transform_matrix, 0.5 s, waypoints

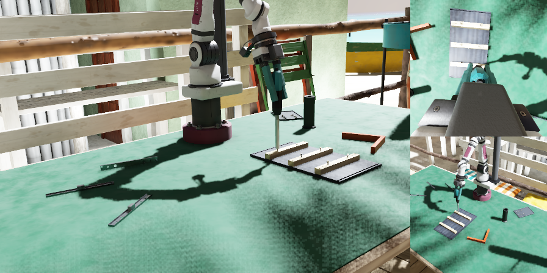R 339 2 183, 33 0 -94, 0 -100 0, 27. Camera 1165 -850 396, -78 56 -26, 60 80 -5
matrix: 0.943 0.000 0.333 0.339 -0.001 -1.000 0.004 0.002 0.333 -0.004 -0.943 0.183; gripper: 0.027

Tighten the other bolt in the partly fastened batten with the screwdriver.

matrix: 0.943 0.000 0.333 0.339 -0.001 -1.000 0.001 0.001 0.333 -0.002 -0.943 0.178; gripper: 0.000
